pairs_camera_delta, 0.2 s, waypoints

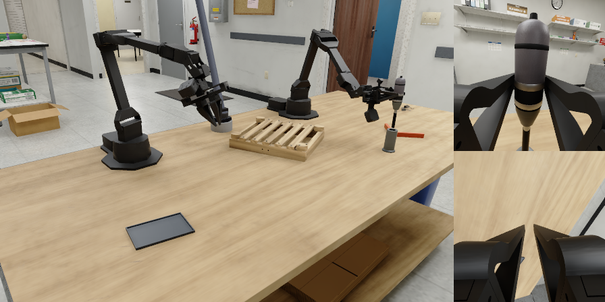R -32 -87 1055, 36 92 15, 86 -28 -42, 12. L 636 -207 1292, 46 18 -87, -89 17 -43, 35. Camera 512, 0 -93 -37

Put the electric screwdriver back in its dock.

R: position x=+0 y=+0 z=+0 | L: position x=+1 y=+7 z=+2 rotation rx=+0.2 ry=-0.1 rz=+0.1 grip=-10
